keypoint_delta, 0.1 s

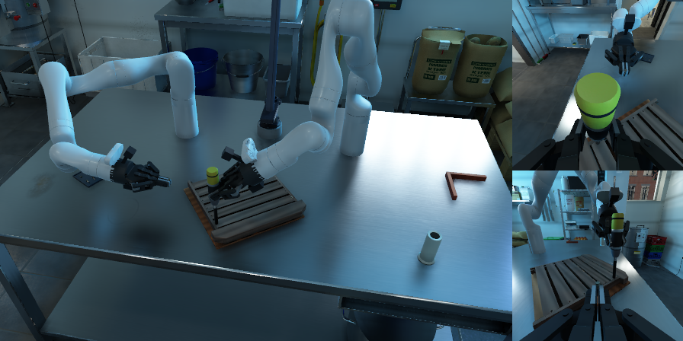R -285 787 964, 97 16 -18, -19 0 -98, 2. L -108 746 876, -81 58 4, 6 1 100, 31. Camera 914, 0 61 79, 100 0 0

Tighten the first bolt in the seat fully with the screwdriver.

R500500500499500496501500504 L500495499498499470502500532
